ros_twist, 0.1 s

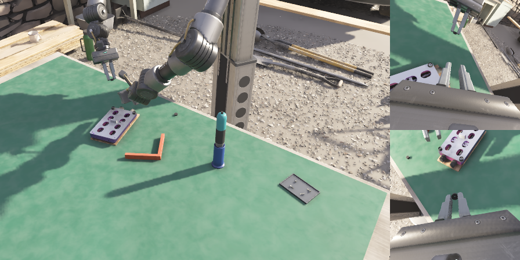R 463 -92 95, -1 64 -77, 100 0 -1, 15. L 436 89 112, 0 -86 -50, -99 -8 14, 20. Base. Camera 740 1324 926, -34 -70 -63, -90 43 2

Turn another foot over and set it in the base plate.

right_twist: {linear: {x: -0.041, y: 0.076, z: 0.083}, angular: {x: 1.53, y: -0.02, z: 0.02}}
right_gripper: {position: 0.012}
left_twist: {linear: {x: 0.008, y: -0.052, z: 0.059}, angular: {x: -1.10, y: -0.34, z: -0.13}}
left_gripper: {position: 0.020}
cmd_vel: {linear: {x: 0.000, y: 0.000}, angular: {z: 0.00}}
